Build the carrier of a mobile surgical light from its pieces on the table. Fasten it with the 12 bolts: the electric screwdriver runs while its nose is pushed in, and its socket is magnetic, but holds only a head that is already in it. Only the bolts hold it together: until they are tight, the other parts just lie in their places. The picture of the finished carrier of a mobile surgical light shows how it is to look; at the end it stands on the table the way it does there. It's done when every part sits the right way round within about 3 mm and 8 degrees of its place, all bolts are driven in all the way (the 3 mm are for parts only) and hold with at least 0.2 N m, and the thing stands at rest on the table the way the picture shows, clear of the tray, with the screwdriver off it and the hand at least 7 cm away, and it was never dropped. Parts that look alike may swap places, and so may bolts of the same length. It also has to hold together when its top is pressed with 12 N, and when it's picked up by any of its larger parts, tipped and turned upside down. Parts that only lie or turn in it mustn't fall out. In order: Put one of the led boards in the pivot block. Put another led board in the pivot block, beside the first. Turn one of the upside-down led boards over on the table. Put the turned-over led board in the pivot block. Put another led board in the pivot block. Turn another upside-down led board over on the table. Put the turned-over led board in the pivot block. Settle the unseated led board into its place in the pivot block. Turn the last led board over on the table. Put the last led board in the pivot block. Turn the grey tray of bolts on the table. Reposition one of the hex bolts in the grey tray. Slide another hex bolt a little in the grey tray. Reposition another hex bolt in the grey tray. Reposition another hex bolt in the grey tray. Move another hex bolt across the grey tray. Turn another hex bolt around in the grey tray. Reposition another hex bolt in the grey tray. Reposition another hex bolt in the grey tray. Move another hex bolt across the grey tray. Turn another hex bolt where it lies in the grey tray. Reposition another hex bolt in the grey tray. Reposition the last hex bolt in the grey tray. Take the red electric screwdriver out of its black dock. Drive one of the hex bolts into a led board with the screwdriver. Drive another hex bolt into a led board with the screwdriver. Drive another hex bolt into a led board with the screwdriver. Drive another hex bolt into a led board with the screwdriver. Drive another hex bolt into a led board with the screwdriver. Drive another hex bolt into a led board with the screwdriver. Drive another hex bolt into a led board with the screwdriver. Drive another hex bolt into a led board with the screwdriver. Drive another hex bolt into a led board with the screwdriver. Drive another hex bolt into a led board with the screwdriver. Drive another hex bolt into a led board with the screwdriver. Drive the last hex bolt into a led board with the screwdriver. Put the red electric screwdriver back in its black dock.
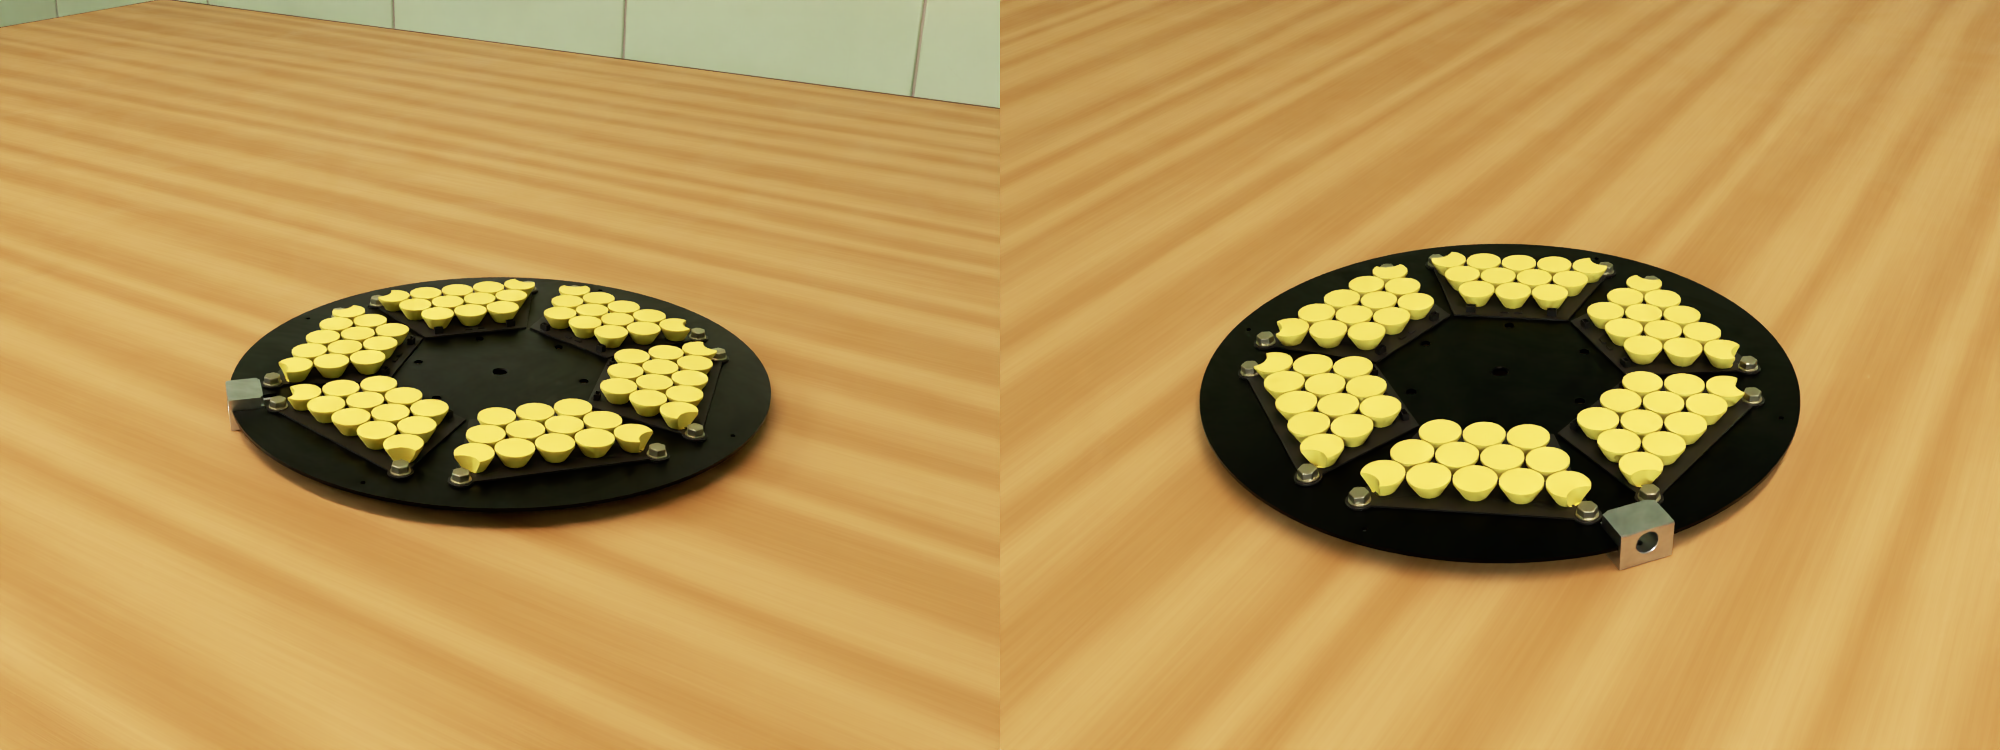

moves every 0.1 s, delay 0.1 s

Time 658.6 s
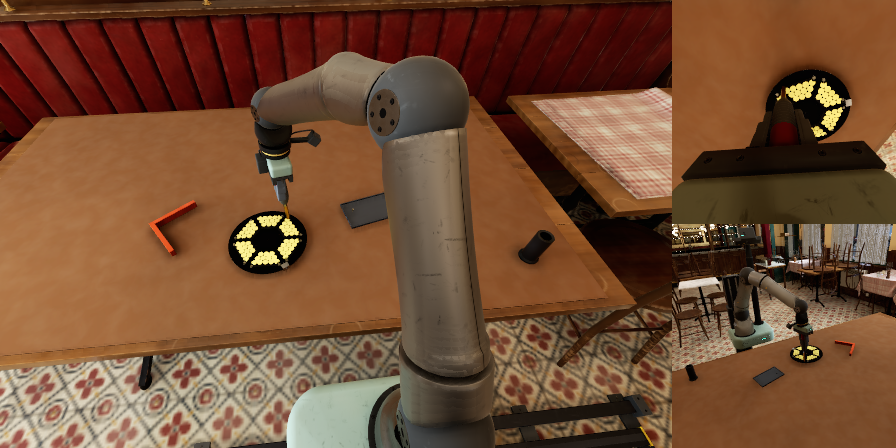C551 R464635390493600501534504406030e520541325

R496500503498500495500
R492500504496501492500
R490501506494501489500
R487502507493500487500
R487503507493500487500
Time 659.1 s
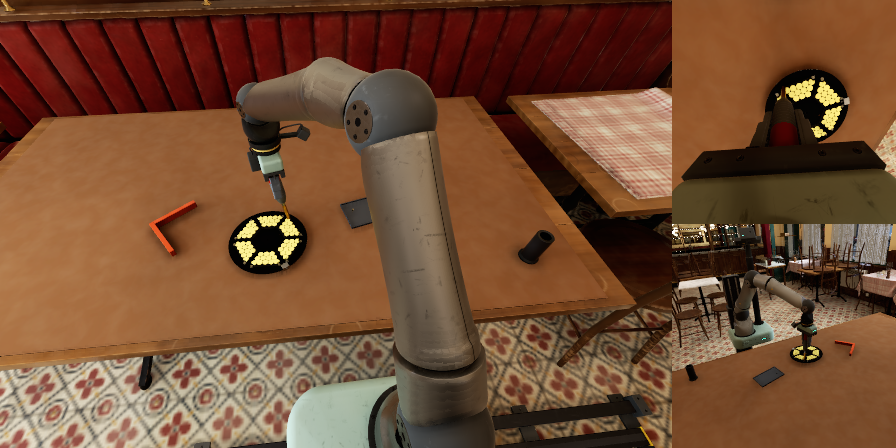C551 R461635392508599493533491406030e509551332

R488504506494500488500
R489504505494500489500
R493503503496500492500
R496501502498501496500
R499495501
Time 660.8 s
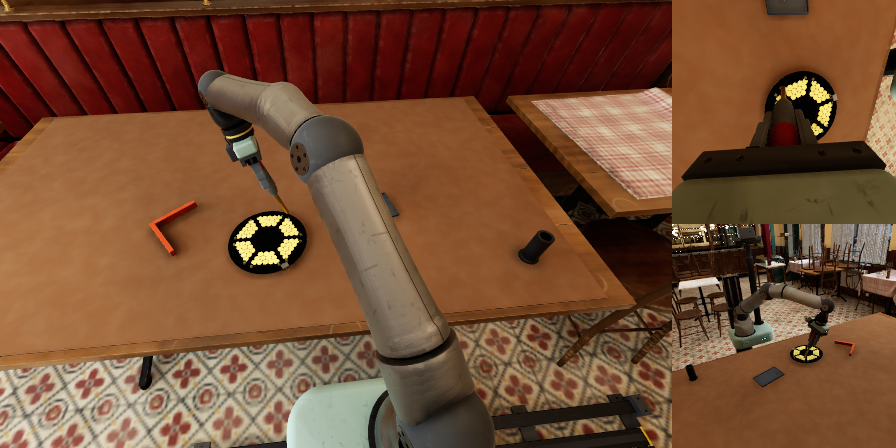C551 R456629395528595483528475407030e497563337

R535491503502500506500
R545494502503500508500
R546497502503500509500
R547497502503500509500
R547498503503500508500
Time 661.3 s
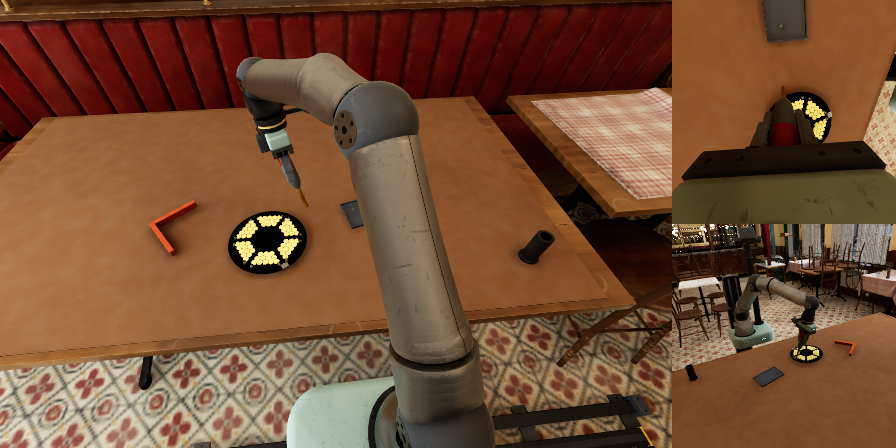C551 R476626396515598487531483407030e518547330

R547498504503500508500
R547498505503500508500
R547499503503500508500
R546500502503500508500
R546502502503500508500
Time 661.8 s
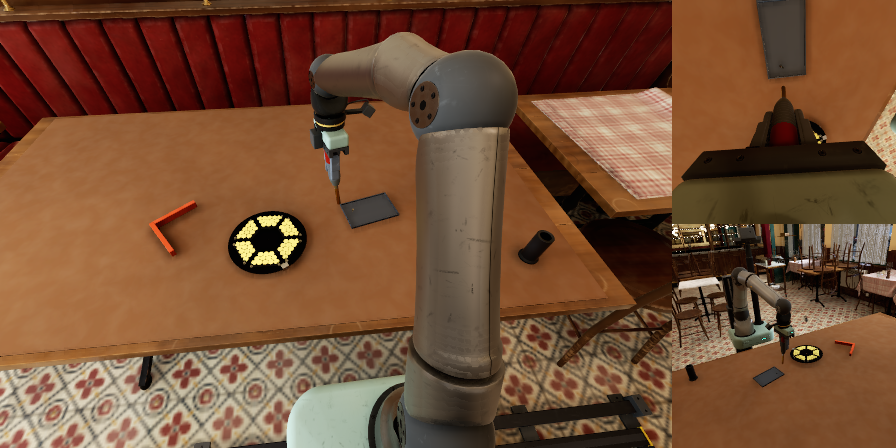C551 R503626398499600493533494406030e536538322

R543505503503500507500
R528510502502500505500
R511513500
R501509500
R500502500
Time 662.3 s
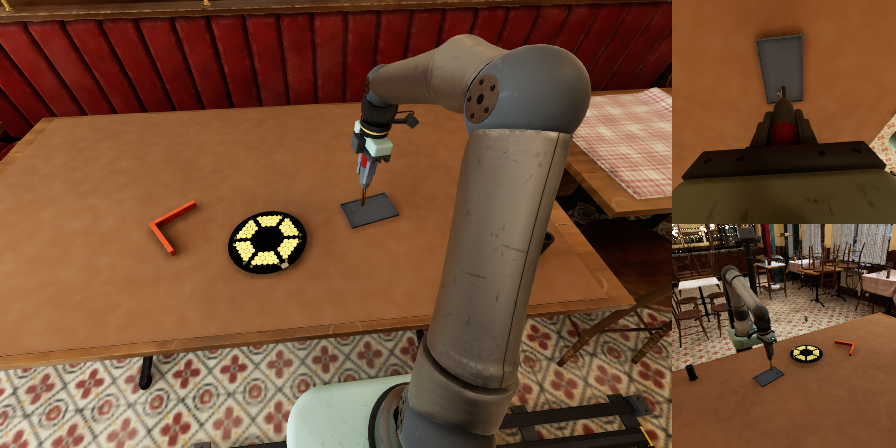C551 R518631399489599497534501406030e544538321

hold
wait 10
R498500499
R492500497
R485499495
R480499493
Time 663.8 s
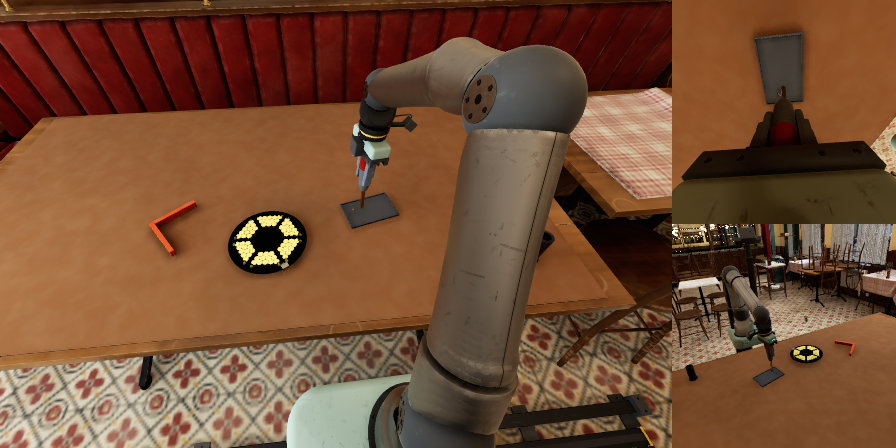C551 R515631398490599497533501406030e542537320

R480499493
R484499494
R489499496
R495499498
hold
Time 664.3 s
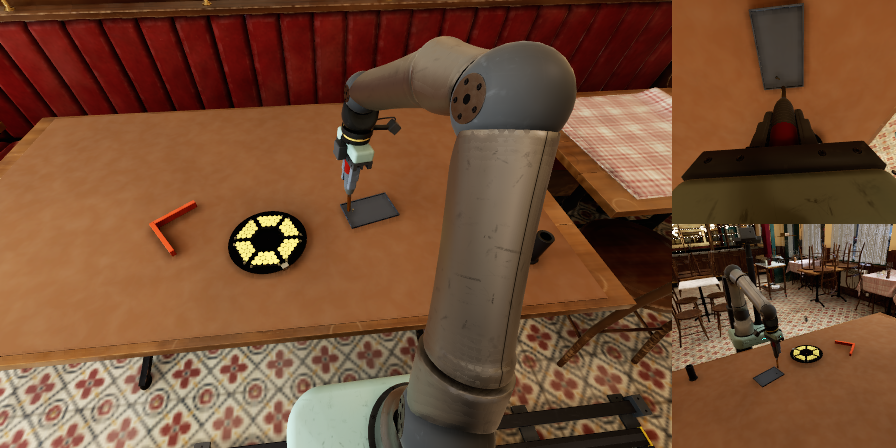C551 R507631395490599497534501406030e539536320

hold
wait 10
R500499502
R501499505
R501499505
hold
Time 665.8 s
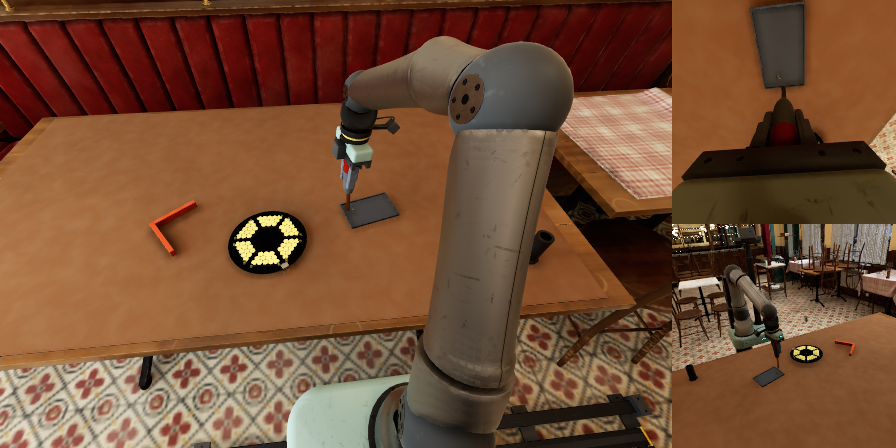C551 R507631397490599497533501406030e540537321

R500499500
hold
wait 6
R504501504
R510503508
R510506508
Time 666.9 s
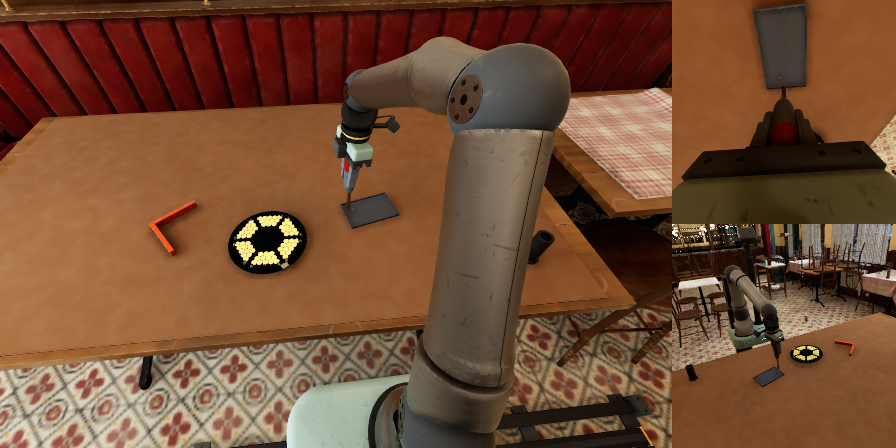C551 R508632398490599497534501406030e540538322

R507508506
R503508503
R501506501
R500504500
R500501500500501500500
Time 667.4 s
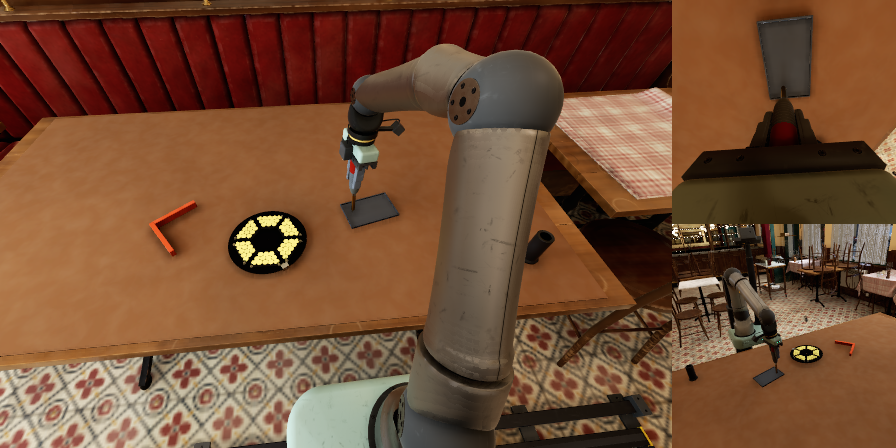C551 R511635400490599497534501406030e541540324

R500501500500510500500
R499501501500520500500
R499501502500528500500
R499501502500532500500
R500501502500534500500
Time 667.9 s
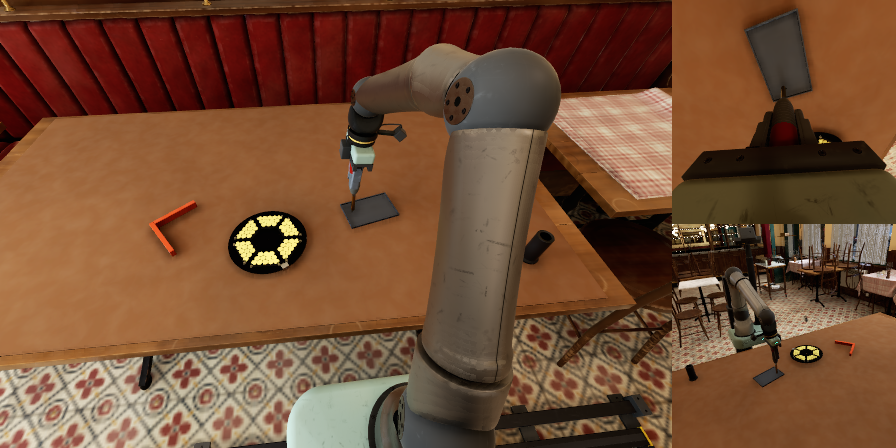C551 R511635401489599501500501400030e538538322

R500501502500534500500
R500501502500534500500
R500501501500534500500
R501501501500534500500
R501501502500534500500
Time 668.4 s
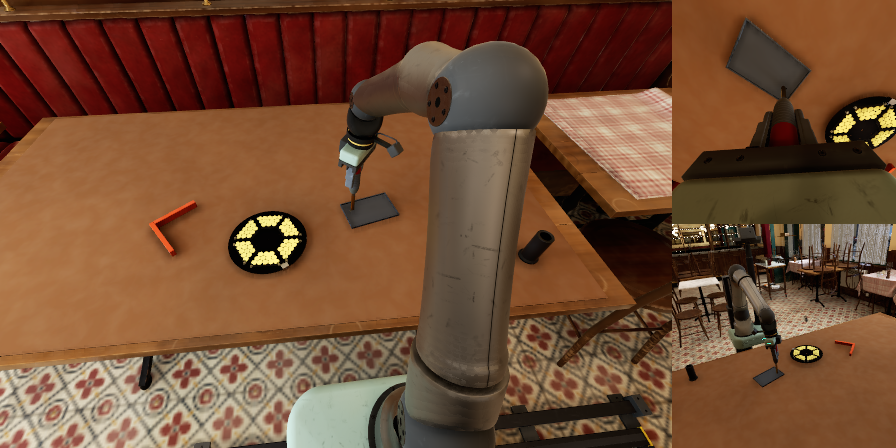C551 R510636402492599507439501421030e532536320

R501501502499534500500
R501501501500534500500
R501501501500534500500
R501501501500534500500
R501501501500534500500
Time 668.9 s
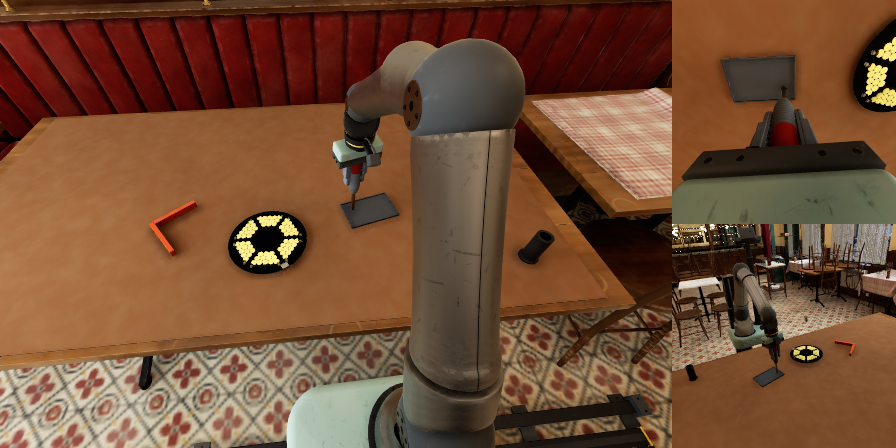C551 R511635403497599511403500475030e526536318

R501501500500534500500
R501501500500534500500
R501501500500534500500
R500501500500534500500
R500501500500534500500
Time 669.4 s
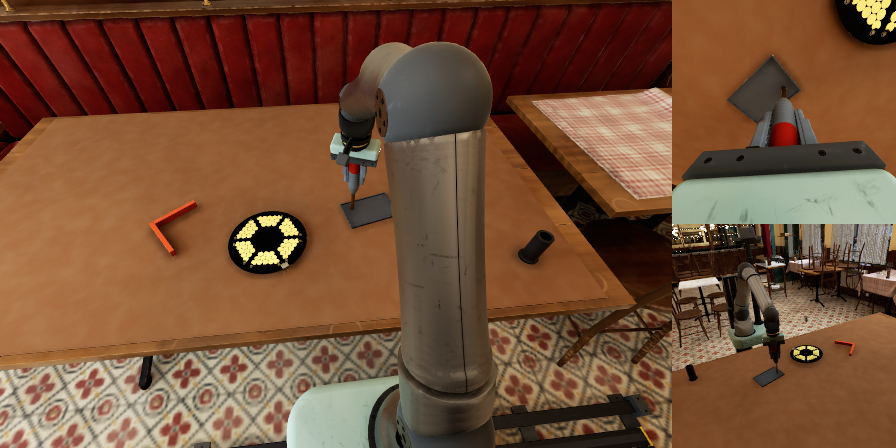C551 R511635403504599510408500540030e519536318

R501501500500534500500
R501501500500534500500
R501501500500534500500
R501501500500534500500
R501501500500534500500
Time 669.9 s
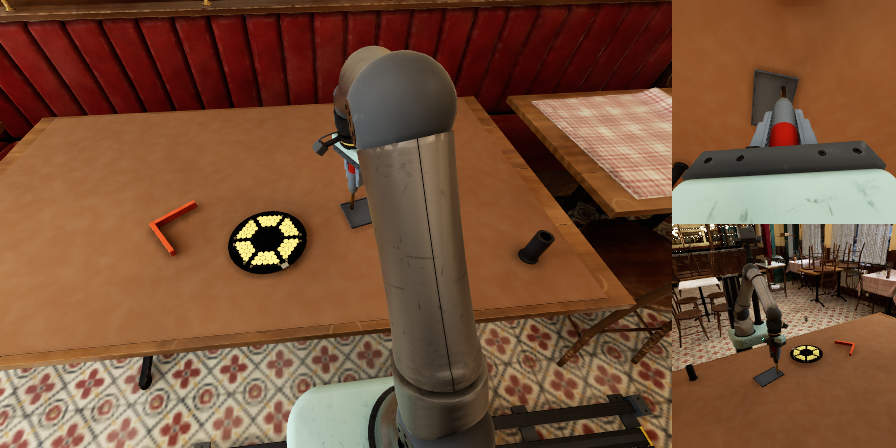C551 R512635404509599505452500588030e513539319

R500501499500534500500
R500501499500534500500
R500502500500534500500
R500501500500534500500
R500501499500534500500
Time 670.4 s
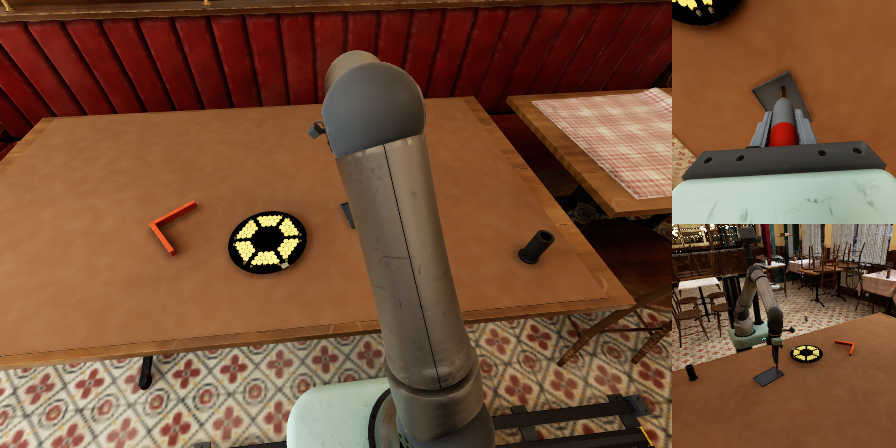C551 R512636403510599498516500599030e507542321

R500502499500534500500
R499501499500534500500
R499501500500531500500
R499502499500528500500
R500502500500518500500
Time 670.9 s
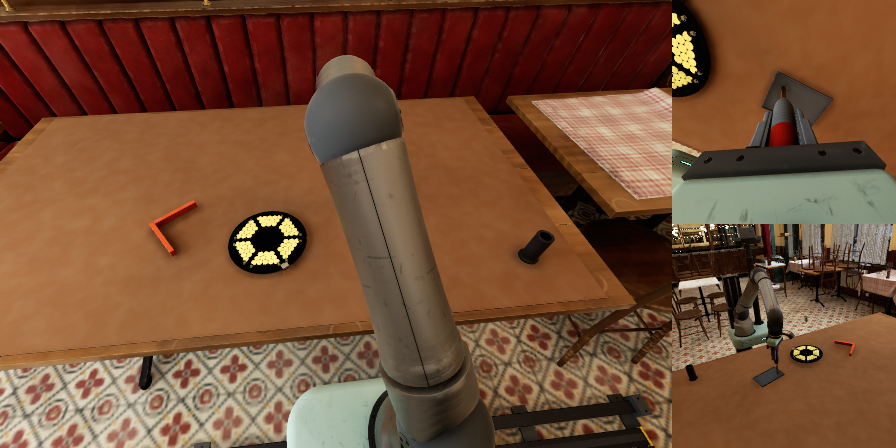C551 R512636403507599492571500570030e503545323

R500501500
R500497500
R500493500500497500500
R500492501500487500500
R500494501500476500500
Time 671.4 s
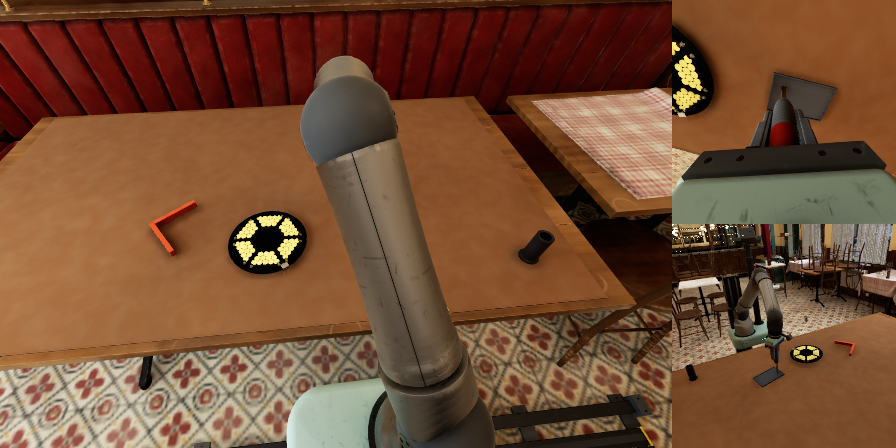C551 R512634403506599492576500565030e504544322

R500497500500470500500
R500498500500467500500
R500498500500466500500
R499499500500467500500
R499499501500467500500
